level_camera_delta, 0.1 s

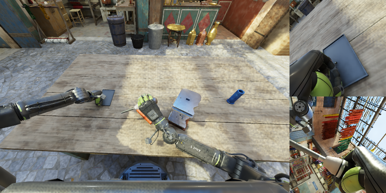R -19 421 337, -31 19 93, -57 -82 -2, 0, tips 15 40 123, 21 48 124, 5 46 122, -12 47 122, -27 46 108. L -300 578 429, 0 100 0, -1 0 -100, 0, tips 18 -39 106, 19 -52 108, 7 -45 63, -10 -43 56, -22 -42 51. Base. Head 0 50. Camera 581, 0 77 64, 100 0 0

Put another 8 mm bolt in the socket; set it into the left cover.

R500500500500500500500t504524490i498480490m500499499l500499500 L501491500t501495498i501505497m500501501r500501500l500500500 B500500500
